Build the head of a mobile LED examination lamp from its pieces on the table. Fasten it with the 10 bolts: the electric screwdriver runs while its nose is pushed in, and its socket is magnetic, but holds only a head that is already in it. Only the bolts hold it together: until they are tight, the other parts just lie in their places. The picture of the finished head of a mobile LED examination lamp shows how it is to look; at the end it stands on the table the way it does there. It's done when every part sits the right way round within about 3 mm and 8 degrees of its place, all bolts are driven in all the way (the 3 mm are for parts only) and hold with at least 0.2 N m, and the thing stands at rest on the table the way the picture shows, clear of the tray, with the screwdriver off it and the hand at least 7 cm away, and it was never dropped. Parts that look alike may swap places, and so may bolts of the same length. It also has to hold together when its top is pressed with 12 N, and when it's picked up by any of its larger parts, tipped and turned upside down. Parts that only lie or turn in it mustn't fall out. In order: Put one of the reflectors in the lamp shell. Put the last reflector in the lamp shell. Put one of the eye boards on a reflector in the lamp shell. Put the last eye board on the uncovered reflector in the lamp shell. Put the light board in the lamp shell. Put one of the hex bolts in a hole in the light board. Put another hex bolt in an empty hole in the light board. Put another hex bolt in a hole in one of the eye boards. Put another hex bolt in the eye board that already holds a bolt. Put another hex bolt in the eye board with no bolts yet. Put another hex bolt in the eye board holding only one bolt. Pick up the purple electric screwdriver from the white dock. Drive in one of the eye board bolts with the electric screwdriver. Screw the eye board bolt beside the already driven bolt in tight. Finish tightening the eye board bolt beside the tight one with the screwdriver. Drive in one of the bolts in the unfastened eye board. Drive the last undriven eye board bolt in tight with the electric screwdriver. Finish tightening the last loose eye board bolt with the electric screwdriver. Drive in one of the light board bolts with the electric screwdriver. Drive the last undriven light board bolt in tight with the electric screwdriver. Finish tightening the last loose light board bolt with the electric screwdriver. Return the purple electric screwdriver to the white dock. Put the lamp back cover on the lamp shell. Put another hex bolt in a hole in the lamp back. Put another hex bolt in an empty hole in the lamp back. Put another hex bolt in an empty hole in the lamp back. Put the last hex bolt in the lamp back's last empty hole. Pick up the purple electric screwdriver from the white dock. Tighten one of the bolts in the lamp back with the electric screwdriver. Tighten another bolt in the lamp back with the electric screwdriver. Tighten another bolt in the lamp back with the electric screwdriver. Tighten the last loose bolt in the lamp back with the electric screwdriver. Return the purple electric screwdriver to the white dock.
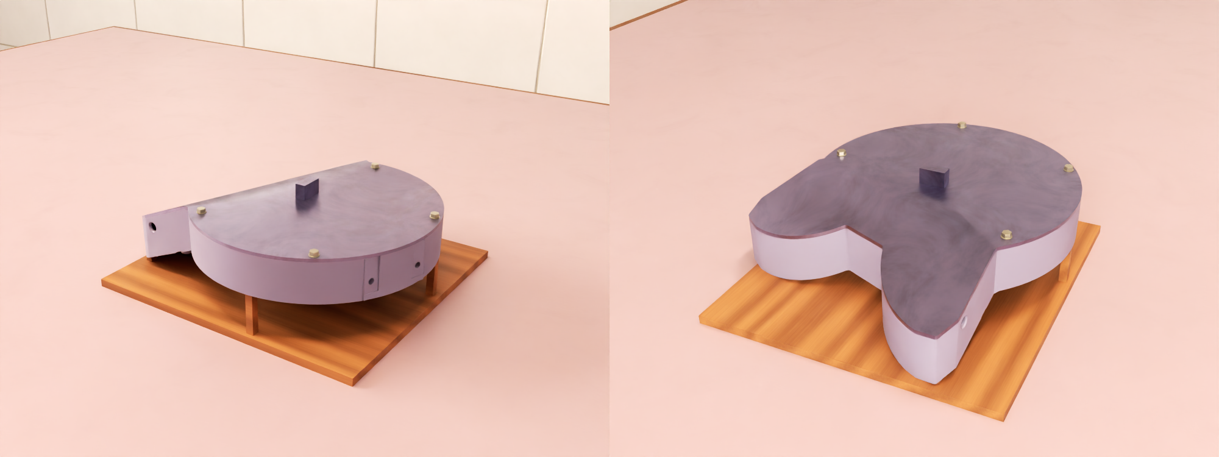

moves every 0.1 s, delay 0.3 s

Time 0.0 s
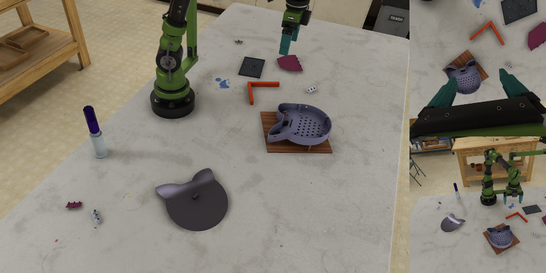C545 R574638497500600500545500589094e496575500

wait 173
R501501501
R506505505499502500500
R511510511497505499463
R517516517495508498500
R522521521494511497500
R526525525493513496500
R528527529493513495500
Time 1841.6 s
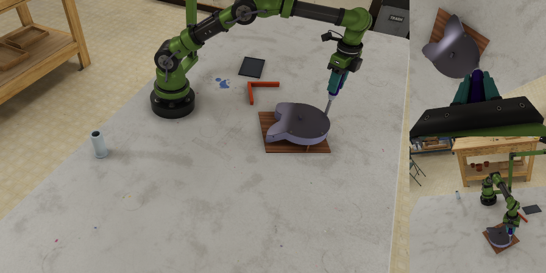C545 R610659467500600500576500565028e534601486

hold
hold
hold
hold
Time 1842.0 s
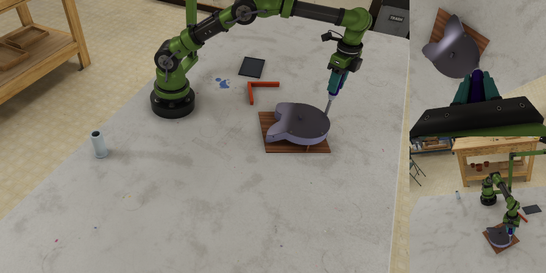C545 R610659467500600500576500565028e534601486

hold
hold
hold
hold
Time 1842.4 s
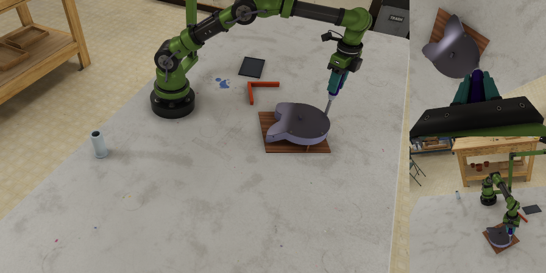C545 R610659467500600500576500565028e534601486

hold
hold
hold
hold
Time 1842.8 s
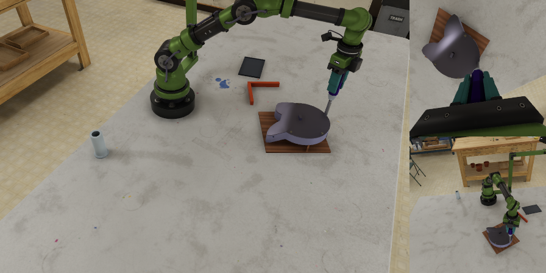C545 R610659467501600500576500565028e534601486

hold
hold
hold
hold
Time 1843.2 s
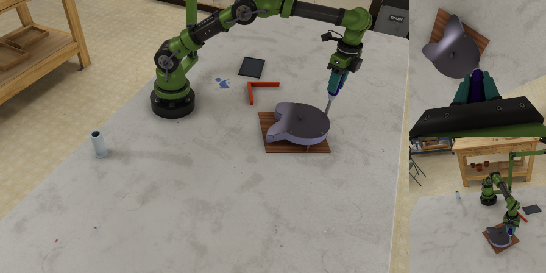C545 R610659467501600500576500565028e534601486

hold
hold
hold
hold
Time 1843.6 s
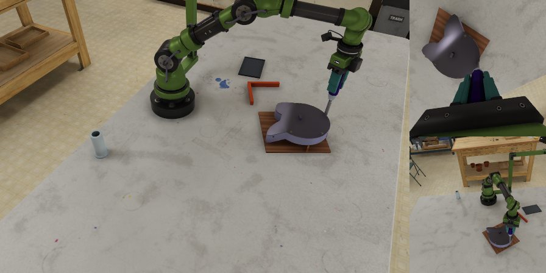C545 R610659467501600500576500565028e534601486

hold
hold
hold
hold
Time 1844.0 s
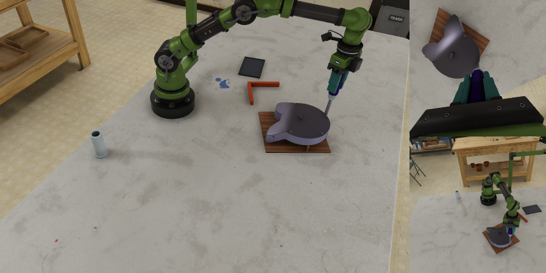C545 R610659467501600500576500565028e534601486

hold
hold
hold
hold
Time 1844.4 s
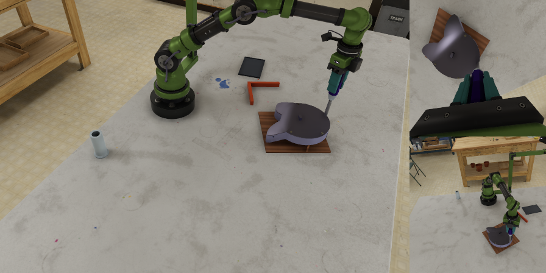C545 R610659467501600500576500565028e534601486

hold
hold
hold
hold
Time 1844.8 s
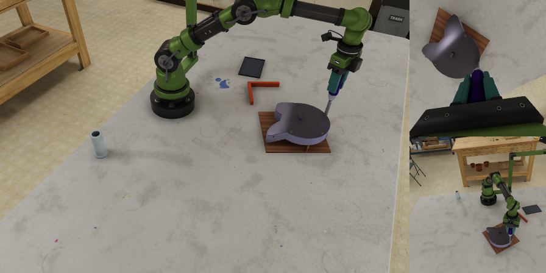C545 R610659467501600500576500565028e534601486

hold
hold
hold
hold
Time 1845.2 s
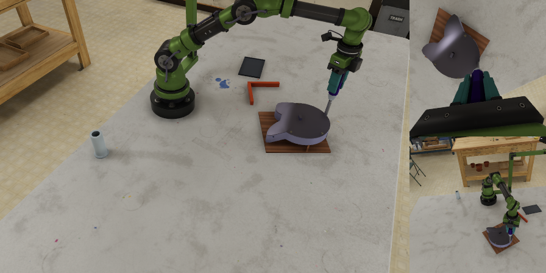C545 R610659467501600500576500565028e534601486

hold
hold
hold
hold
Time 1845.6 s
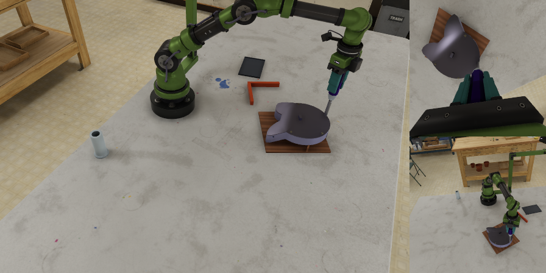C545 R610659467501600500576500565028e534601486

hold
hold
hold
hold
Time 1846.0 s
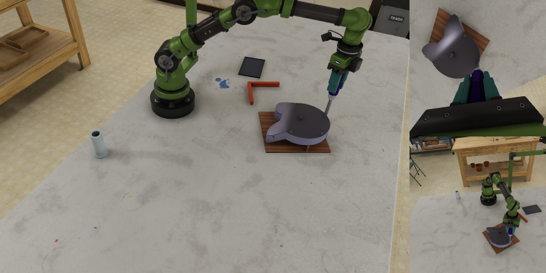C545 R610659467501600500576500565028e534601486

hold
R498503499501500497500
R494501498502500494500
R490500496503500490500
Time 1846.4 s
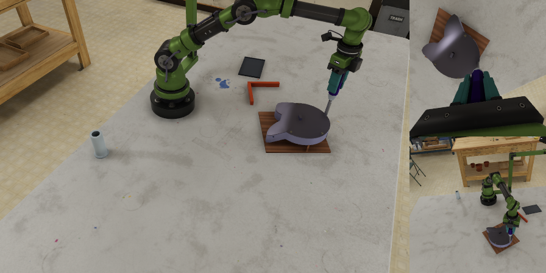C545 R610659467501600500576500565028e534601486

R487502495504500487500
R486503494505500485500
R486504494505500485500
R486505495504500485500
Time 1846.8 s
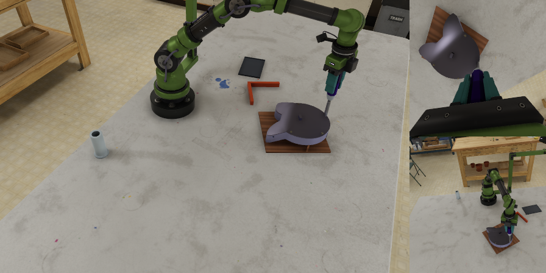C545 R607658466510599503575491565028e527594485

R486506496504500486500
R490504496503500490500
R495500498501500496500
R497495499
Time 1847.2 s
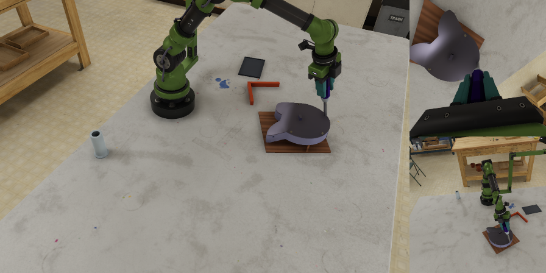C545 R602659464530595510571471564028e512584482

R495489499
R493482497
R492478494500501501500
R494475489498502504500
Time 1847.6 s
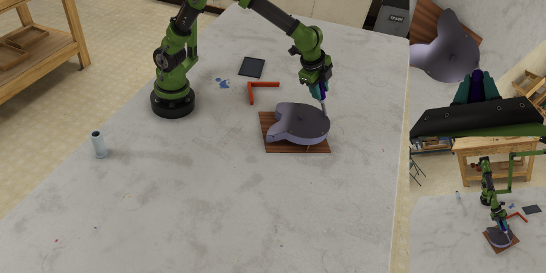C545 R598660463541590513567460563028e506581482

R498476484497503508500
R504480481497505511500
R508486479496506513500
R510490477496506514500
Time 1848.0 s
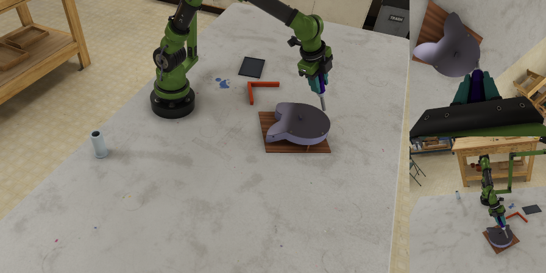C545 R595651460539592511569463562028e503579484

R511492476497506514500
R511495477497506514500
R510499479497505512500
R508507486498504509500
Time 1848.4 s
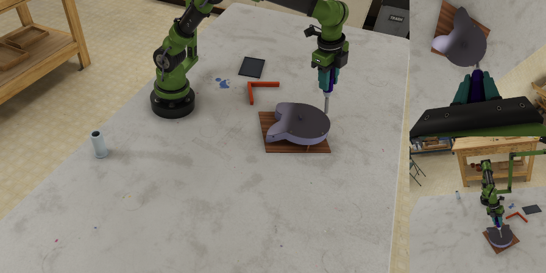C545 R597644451520598504579481558028e515586480

R505517493499503505500
R503520498
R501517500
R500511500
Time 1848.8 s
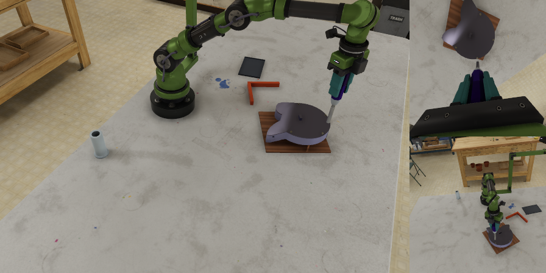C545 R601645442502600500586499551028e531602475

hold
hold
hold
hold
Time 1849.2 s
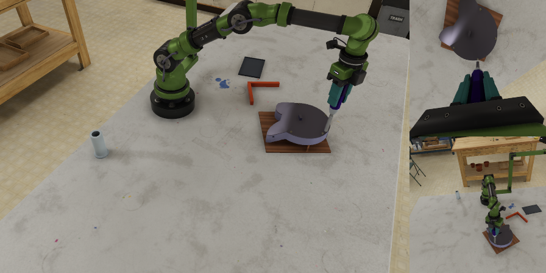C545 R602653442501600499586500551028e532603475

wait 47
R499500501
R499503504
R499504505
R499505503
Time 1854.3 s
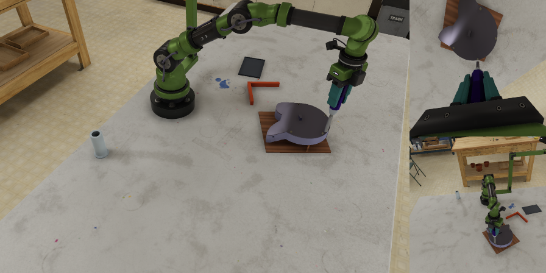C545 R602653442501600499586500551028e531603475

R500504501
hold
hold
hold
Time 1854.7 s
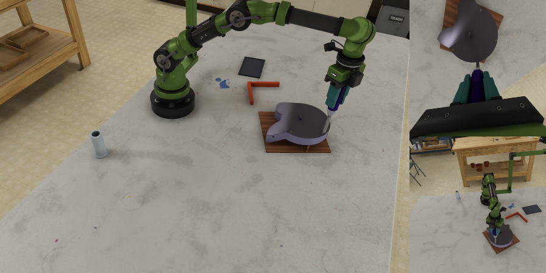C545 R601655443501600499586500551028e530601476

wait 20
R500501500
R500502500
R500502500
R500501501
R500501501
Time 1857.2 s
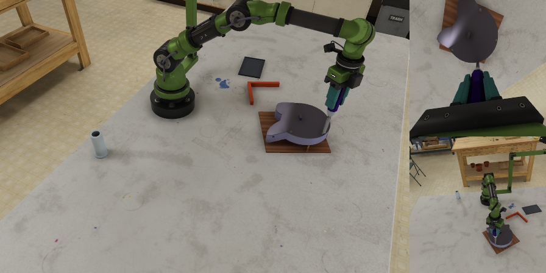C545 R602656443501600499586500551028e530601476

R500501500
hold
hold
hold
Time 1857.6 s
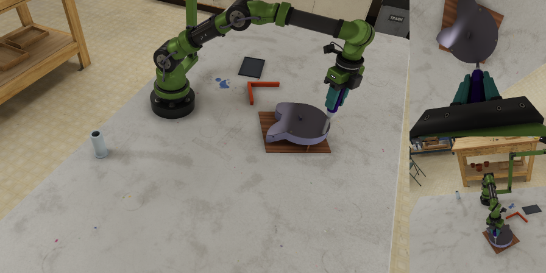C545 R602656443501600499586500551028e530601476

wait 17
R500501500
R500502500
R499502501
hold
R499502501
R498502502
hold
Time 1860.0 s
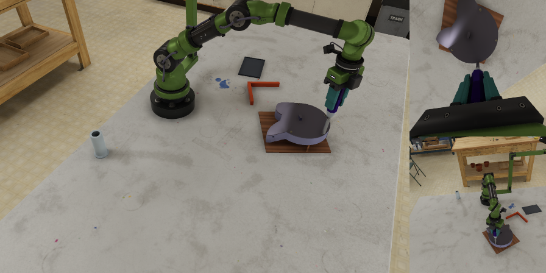C545 R601657443501600499586500551028e530601476

R499501502
hold
hold
hold
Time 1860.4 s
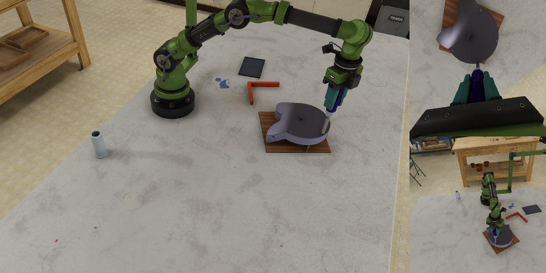C545 R601657444501600499586500551028e529600476

R500501500
hold
R501501500
hold
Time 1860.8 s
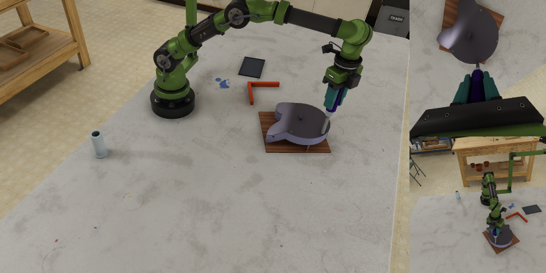C545 R601657444501600499586500551028e529600476

hold
R500501500
hold
hold
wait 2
